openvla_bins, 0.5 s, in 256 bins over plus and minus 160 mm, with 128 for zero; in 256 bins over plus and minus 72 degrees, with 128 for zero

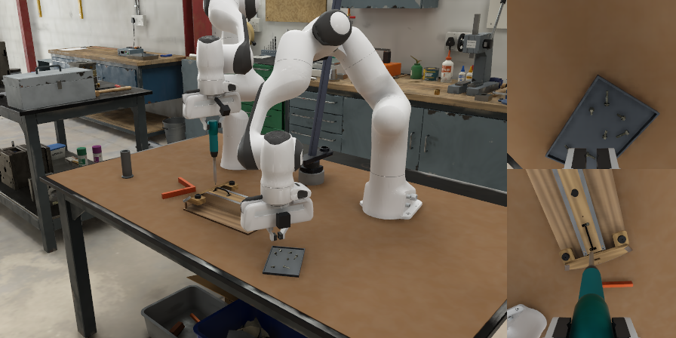R -135 -147 1668, 2 95 32, -86 18 -47, 35. L 65 182 1366, 2 94 33, 94 -13 32, 9. Camera 686, -1 -95 -33

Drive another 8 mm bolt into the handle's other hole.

128 129 128 128 128 128 1 129 149 135 128 128 128 30
